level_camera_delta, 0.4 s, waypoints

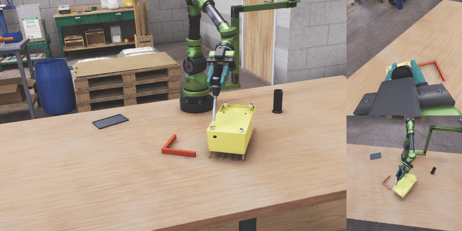R 125 343 1116, -32 61 -73, -91 3 42, 37. Camera 604, -3 38 93, 100 7 0

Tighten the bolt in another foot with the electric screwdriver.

R528480592520547477463
